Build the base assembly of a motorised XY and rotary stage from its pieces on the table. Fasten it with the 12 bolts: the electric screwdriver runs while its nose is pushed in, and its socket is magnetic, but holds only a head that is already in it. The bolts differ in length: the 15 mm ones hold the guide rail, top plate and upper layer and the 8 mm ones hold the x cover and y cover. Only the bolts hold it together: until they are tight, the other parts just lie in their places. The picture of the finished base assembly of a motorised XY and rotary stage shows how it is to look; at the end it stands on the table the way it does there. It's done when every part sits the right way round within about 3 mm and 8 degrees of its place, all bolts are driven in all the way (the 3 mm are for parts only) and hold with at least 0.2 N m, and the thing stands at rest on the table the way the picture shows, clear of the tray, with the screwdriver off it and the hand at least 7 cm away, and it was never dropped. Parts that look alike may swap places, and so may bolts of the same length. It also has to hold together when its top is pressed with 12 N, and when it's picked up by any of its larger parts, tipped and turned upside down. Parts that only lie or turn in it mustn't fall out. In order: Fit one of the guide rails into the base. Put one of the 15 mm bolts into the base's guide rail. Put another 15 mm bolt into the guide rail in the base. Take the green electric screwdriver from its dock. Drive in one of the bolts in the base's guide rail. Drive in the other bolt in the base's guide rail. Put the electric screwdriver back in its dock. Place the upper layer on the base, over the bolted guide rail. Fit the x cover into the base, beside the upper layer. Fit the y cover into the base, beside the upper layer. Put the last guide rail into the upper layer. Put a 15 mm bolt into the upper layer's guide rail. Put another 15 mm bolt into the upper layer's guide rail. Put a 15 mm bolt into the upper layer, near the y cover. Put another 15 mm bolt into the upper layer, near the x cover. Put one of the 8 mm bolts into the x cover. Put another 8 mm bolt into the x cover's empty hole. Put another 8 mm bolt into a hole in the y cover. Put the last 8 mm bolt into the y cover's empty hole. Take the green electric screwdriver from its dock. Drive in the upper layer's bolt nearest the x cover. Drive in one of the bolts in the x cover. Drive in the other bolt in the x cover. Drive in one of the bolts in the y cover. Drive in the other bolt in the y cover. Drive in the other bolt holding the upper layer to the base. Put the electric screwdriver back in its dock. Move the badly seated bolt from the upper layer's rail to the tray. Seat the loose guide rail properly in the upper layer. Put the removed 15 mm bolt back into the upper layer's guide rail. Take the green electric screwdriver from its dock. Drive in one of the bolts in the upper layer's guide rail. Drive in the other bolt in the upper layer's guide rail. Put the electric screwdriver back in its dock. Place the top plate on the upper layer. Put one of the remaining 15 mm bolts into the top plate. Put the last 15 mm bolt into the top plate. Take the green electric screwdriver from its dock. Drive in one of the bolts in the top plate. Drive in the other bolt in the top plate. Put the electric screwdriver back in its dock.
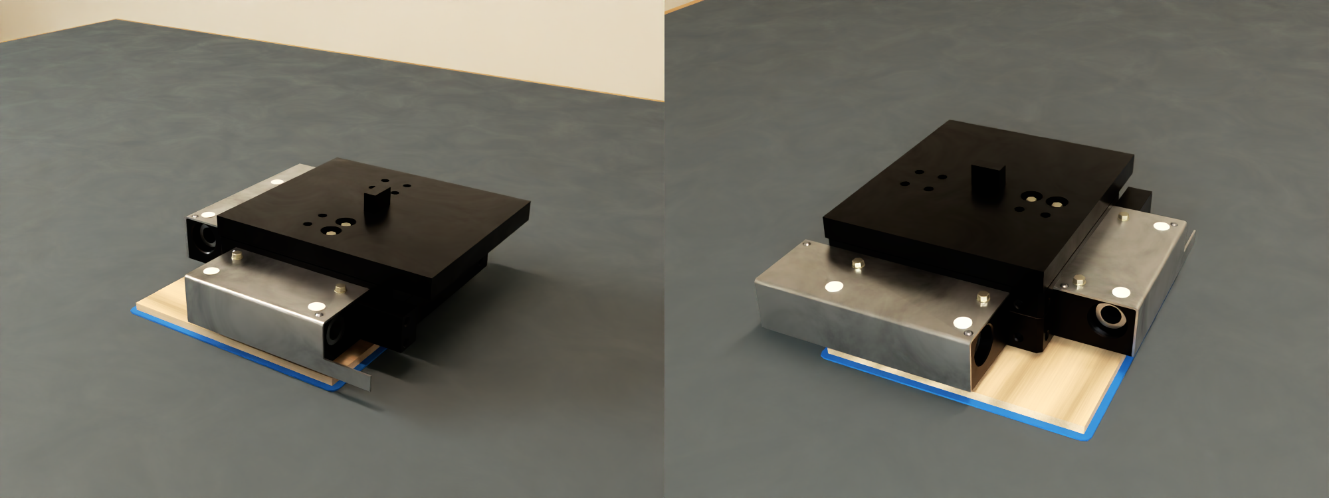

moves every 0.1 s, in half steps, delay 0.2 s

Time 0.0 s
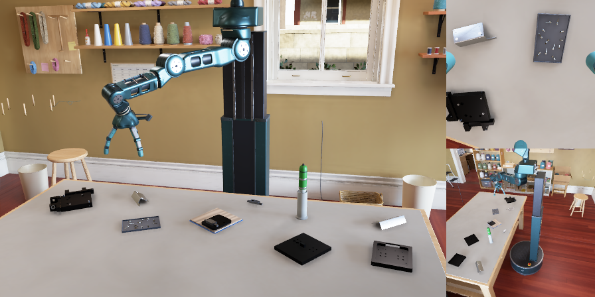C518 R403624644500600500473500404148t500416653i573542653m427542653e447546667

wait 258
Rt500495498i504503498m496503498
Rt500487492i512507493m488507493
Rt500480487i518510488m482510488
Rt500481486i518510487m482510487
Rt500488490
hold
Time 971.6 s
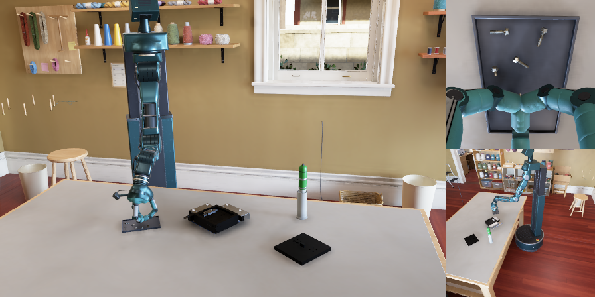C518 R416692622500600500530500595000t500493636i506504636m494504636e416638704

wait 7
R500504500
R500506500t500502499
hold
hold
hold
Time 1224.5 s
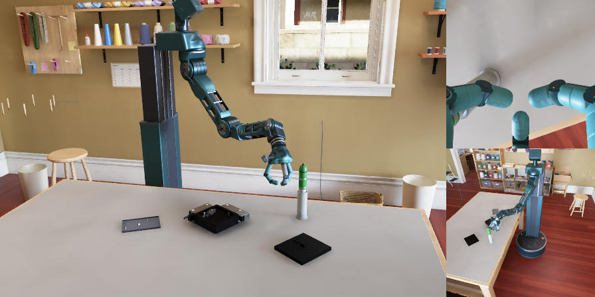C518 R556666643503598480479520596019t500482636i515509636m484509636e505624718

R460500463500510500500 B500500508
R461500464500508500500 B494500502
R468500471500506500500 B484500500
R477498484500506500500 B470500499
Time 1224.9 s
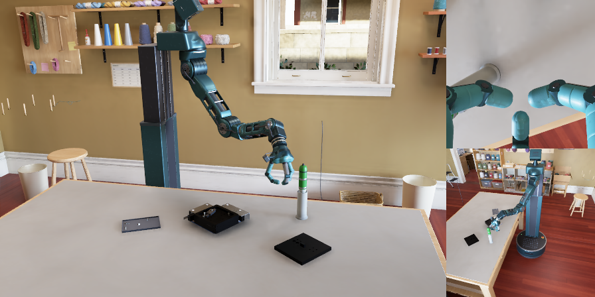C518 R556666643504598480479520596019t500482636i515509636m484509636e505623718

R483496493 B458500499
B447500500
B440500500
B434500500
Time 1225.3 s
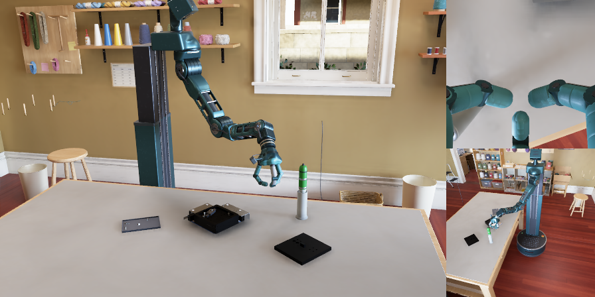C518 R541667641503598480483520597019t500482636i515509636m484509636e493623719

B432500500
B433500500
B436500500
B443500500
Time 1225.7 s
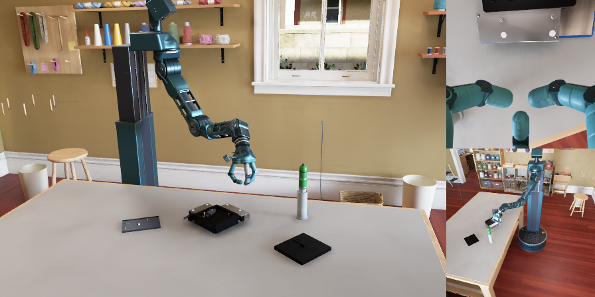C518 R515666647503598480483520596019t500482636i515509636m484509636e468623725

B451500500
B462500500
R504502499 B474500500
R504502499 B487500500
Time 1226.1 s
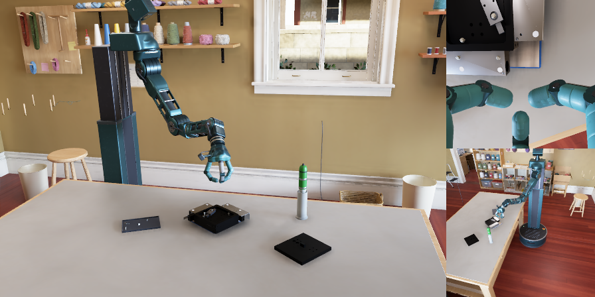C518 R491666653503598480483520596019t500482636i515509636m484509636e444623731

R502502498 B498500494
R492504487500502502500 B506500483
R473502472500508500500 B510500468
R452502461500512500500 B513500453
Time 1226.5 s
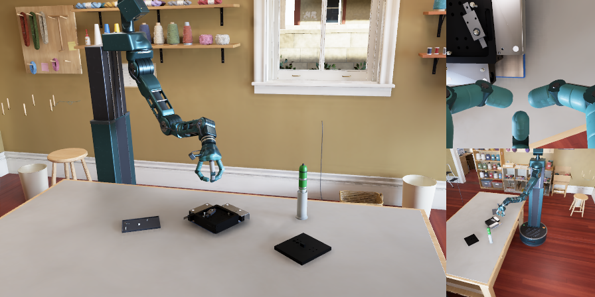C518 R484666654503598480483520596019t500482636i515509636m484509636e437623732

R440500458502512500500 B516499441
R437500463500512500500 B519499431
R446500473500510500500 B521499425
R462500482500508500500 B522499423
